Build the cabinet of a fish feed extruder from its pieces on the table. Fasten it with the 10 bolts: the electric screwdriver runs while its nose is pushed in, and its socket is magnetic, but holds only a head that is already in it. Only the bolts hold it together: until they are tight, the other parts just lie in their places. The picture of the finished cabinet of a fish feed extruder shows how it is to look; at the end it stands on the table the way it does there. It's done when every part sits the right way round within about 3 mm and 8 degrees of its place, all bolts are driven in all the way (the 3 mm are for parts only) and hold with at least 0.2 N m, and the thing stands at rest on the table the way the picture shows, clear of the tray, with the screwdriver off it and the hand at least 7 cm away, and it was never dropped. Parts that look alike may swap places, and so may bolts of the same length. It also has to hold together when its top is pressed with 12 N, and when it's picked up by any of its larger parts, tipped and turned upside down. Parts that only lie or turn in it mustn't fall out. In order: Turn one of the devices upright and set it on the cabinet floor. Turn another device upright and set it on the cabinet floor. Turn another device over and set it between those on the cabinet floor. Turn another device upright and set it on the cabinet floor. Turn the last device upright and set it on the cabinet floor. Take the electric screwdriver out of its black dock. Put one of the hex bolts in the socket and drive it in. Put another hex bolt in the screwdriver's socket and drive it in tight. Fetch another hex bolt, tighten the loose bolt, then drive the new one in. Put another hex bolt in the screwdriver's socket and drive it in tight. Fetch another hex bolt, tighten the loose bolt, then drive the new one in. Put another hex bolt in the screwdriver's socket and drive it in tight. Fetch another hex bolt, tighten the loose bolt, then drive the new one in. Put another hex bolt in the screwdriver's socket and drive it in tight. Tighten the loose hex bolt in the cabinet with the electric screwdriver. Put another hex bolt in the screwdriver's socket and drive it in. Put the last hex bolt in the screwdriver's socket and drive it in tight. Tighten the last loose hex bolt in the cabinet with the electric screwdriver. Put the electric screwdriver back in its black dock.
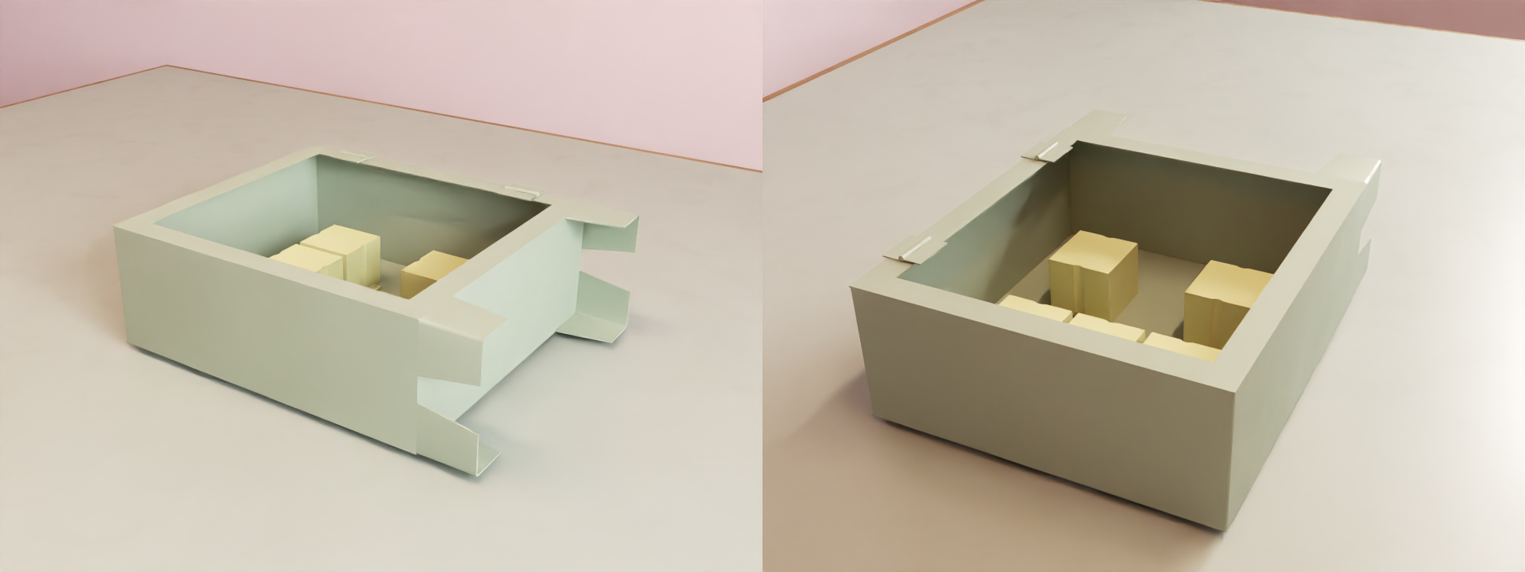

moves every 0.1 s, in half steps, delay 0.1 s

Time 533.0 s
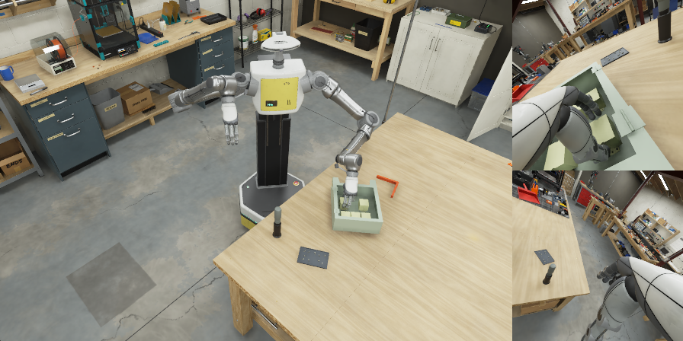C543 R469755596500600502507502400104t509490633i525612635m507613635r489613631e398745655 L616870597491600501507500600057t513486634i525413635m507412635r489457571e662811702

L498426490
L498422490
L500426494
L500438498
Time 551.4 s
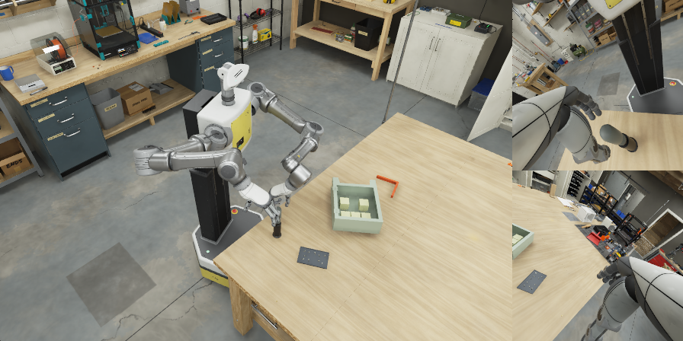C543 R502753471498600502590503456104t509490633i525612635m506613635r489613631e396718509 L524825551509600499599491491057t513486634i525413635m507412635r489457571e567778628

hold
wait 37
L498504502
L496514502
L494530502
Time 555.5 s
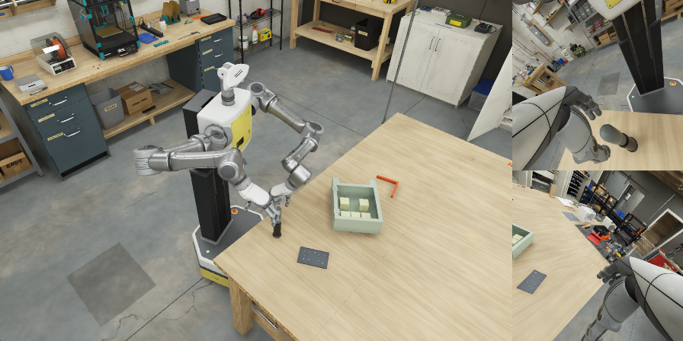C543 R502753471498600502590503456104t509490633i525612635m506613635r489613631e396718509 L524825551509600499599491491057t513486634i525413635m507412635r489457571e567778628

L494546502498500500500e492520498
L494558502
L498562504
L498564504
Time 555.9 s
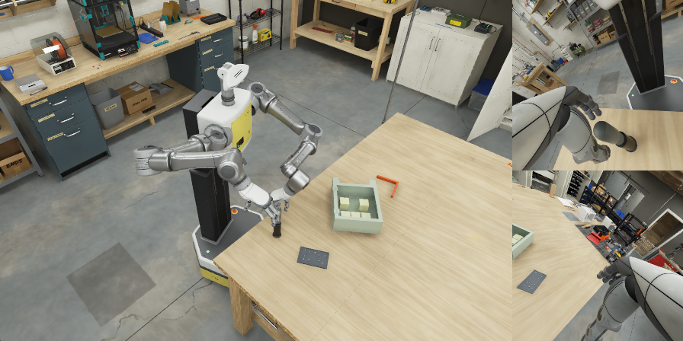C543 R501753471498600502590503456104t509490633i525612635m506613635r489613631e396719509 L523834551509600498599491491057t513486634i525413635m507412635r489457571e565782629

L498564504
L498556502
L498544504
L500532502
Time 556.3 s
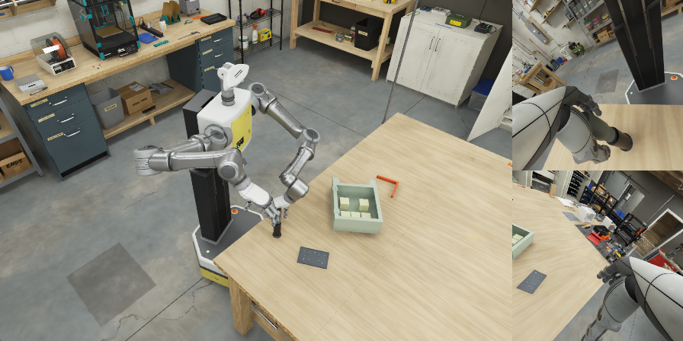C543 R502753471498600502590503456104t509490633i525612635m506613635r489613631e396719509 L523847551509600498599491491057t513486634i525413635m507412635r489457571e563789629

L500522504
L498516504
L500514504
L500512502
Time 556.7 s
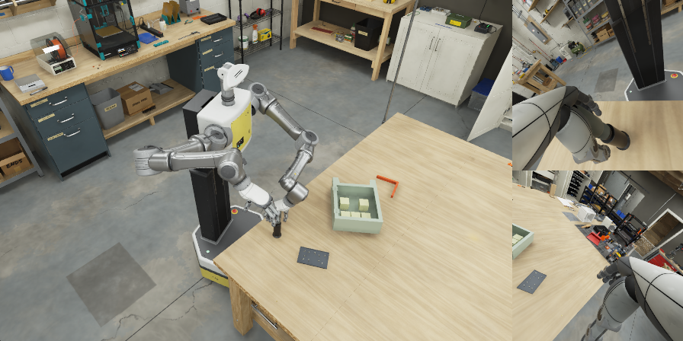C543 R502753471498600502590503456104t509490633i525612635m506613635r489613631e396719509 L523853551509600498599491491057t513486634i525413635m507412635r489457571e561792629

L502512502
L500510504
Li500502500m500502500
Lt500499500i500501500m499500500
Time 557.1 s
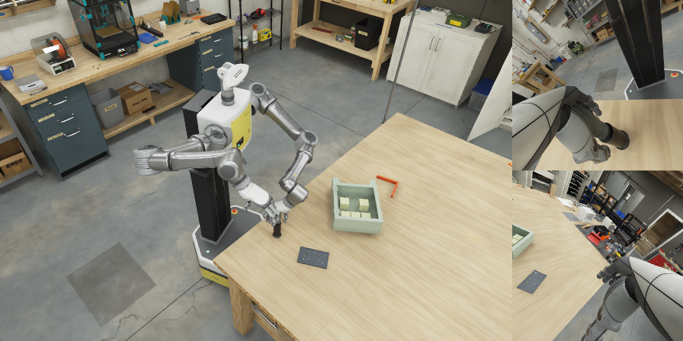C543 R501752471498600502590503456104t509490633i525612635m506613635r489613631e396718509 L523854551509600498599491491057t513486634i525413635m507412635r489457571e561793629

L502508502t501491499i500504500m499504499r500500499
L500508502t501480497i499508499m500508498r500500497
Lt502472494i499513498m500513497r500500497
Lt499506501i500498500m500499501r500500502
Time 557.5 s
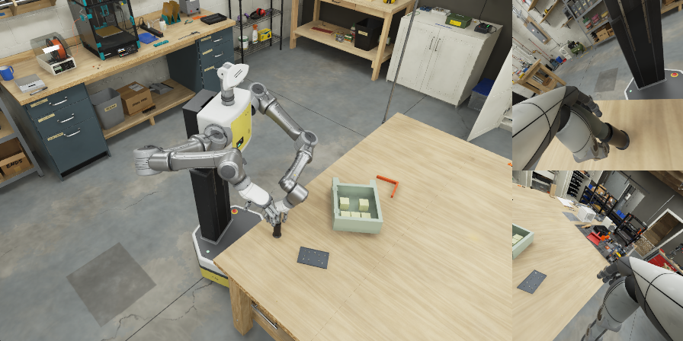C543 R501753471498600502590503456104t509490633i525612635m506613635r489613631e396719509 L523855551509600498599491491044t514477633i525418635m507417634r489457570e561793629

Lt498514502i501494501r500500503
Lt497515502r500500503
Lt499508501r500499502
hold
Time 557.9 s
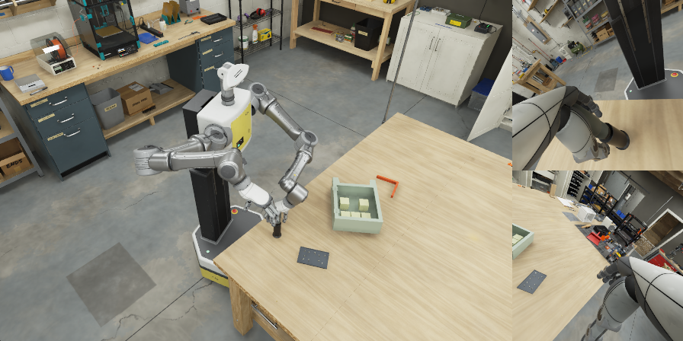C543 R501752471498600502590503456104t509490633i525612635m506613635r489613631e396719509 L523855551509600498599491491052t513484634i525417635m507416635r489457571e561793629

Lt500499500i500501500m500501500
Lt500498499i500504500m500504500r500500499
Lt501488499r500500498
Lt502474496i499510499m500509498r500500497
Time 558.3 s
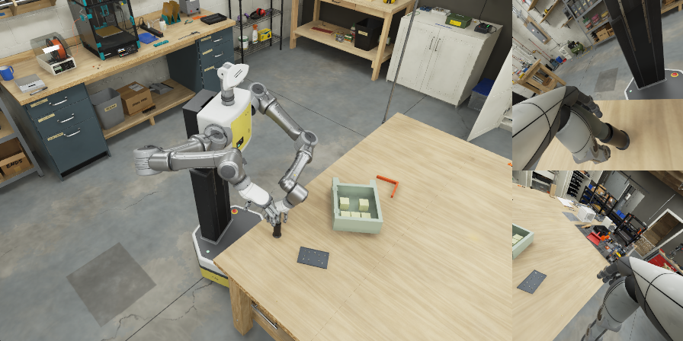C543 R501752471498600502590503456104t509490633i525612635m506613635r489613631e396719509 L523855551509600498599491491051t513486634i526419635m507419635r489456572e561793629

Lt503462490i498516497m500515495r500500497
Lt502471491i499513497m500512496r500500497
Lt499507502i501495502m500496503r500501502
Lt499502501i501497501m500496503r500501502
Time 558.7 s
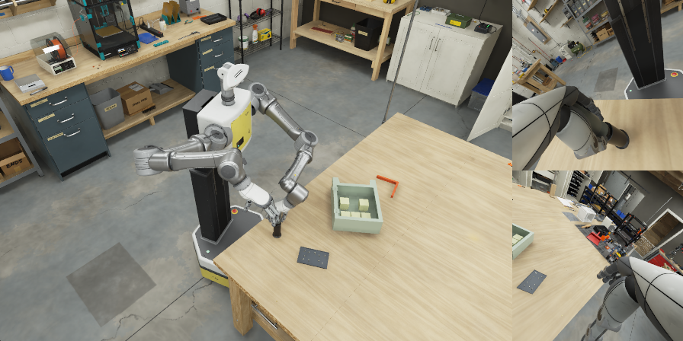C543 R502753471498600502590503456104t509490633i525612635m506613635r489613631e396719509 L523855551509600498599491491024t515469632i525429634m507429632r489456569e561793629

Lt500492499i500502500m500501501r500500499
Lt500500501i500499501m500500501r500500501
Li500499501m500500501
Lt500502501i500502501m500502501
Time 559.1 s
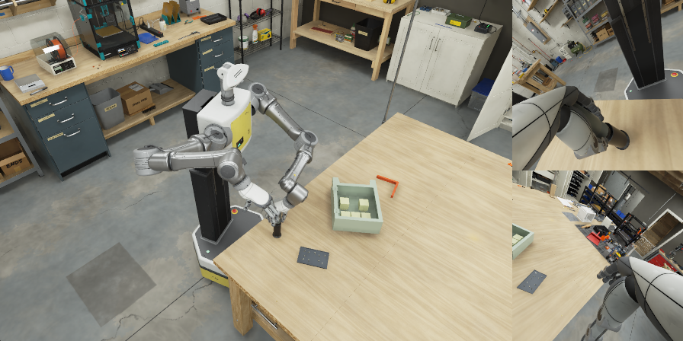C543 R501752471498600502590503456104t509490633i525612635m506613635r489613631e396719509 L523855551509600498599491491031t515474634i525427635m507427635r489457570e561793629

Lt501494499i500503499m500502499
Lt502481496i499508498m500507497r500499498
Lt503470491i499511496m500511495r500500497
Lt503469489i498514495m499512495r500500497
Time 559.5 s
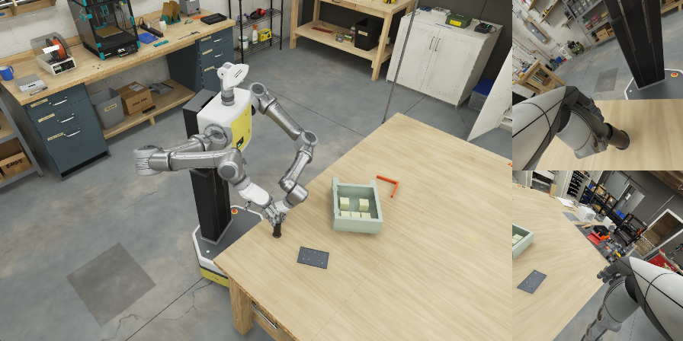C543 R501752471498600502590503456104t509490633i525612635m506613635r489613631e396719509 L523855551509600498599491491024t515471633i525430635m507430634r489456570e561793629

Lt503466487i498515495m499513495r500500497
Lt504463485i498516494m499515494r500500497
Lt504463484i498517494m500515493r500500497
Lt504463484r500500497
Lt504463484r500499497
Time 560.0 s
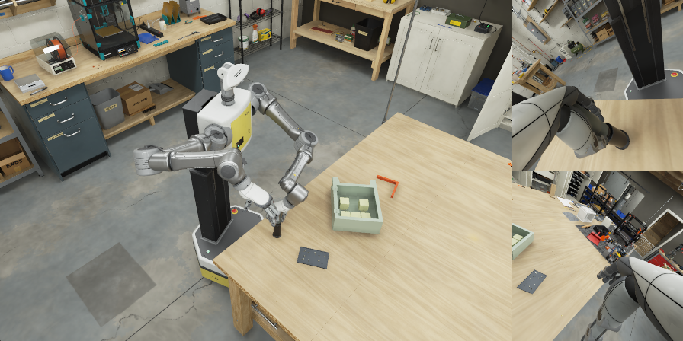C543 R501752471498600502590503456104t509490633i525612635m506613635r489613631e396719509 L523855551509600498599491491022t515470633i525431634m506431634r489456566e561793629

Lt504463484r500499497
Lt504463484r500499497
Lt503463484
Lt503463484r500499498
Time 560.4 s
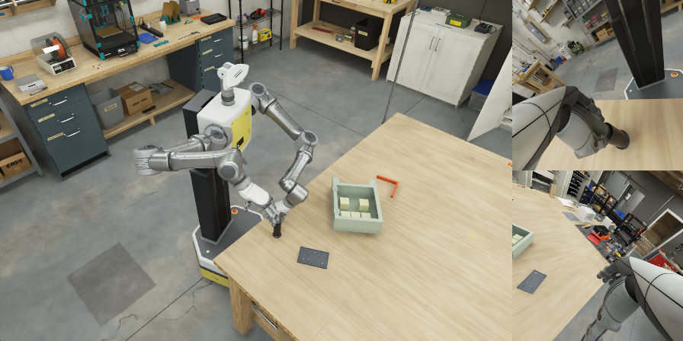C543 R501752471498600502590503456104t509490633i525612635m506613635r489613631e396719509 L523855551509600498599491491022t515469633i525431635m507431634r489456563e561793629

Lt503463484
Lt503463484r500499499
Lt503463484r500499499
Lt503463484
Lt503463484
Lt503463484
Lt503463484
Ri499500500m500498500 Lt503463484
Ri497500500m499479498r499489501 Lt503463484
Ri494500500m499453484r499455493 Lt503463484
Ri493500500m500443458r500438468 Lt503463484
